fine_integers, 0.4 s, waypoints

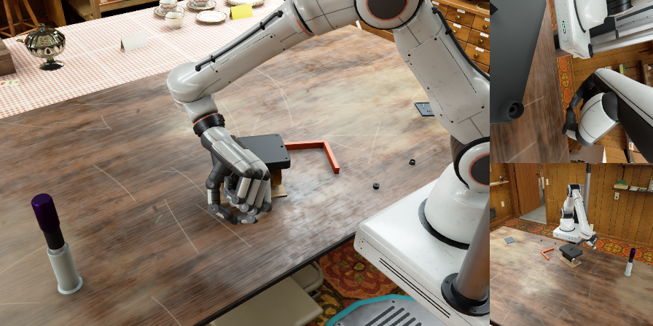R 318 399 87, -33 45 -83, -82 -58 1, 0, tips 24 50 155, 26 80 157, 9 62 97, -14 59 86, -30 57 78. Camera -271 785 766, 66 -46 -60, -58 -82 0
31765,39861,8726,-24638,12766,7664,0,2440,5013,15489,2570,8044,15692,931,6172,9702,-1437,5871,8613,-3026,5706,7815

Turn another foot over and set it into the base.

35422,30927,11064,-26486,16043,3062,0,2510,5238,15369,2653,7778,15504,918,6170,9759,-1467,5908,8578,-3025,5704,7875
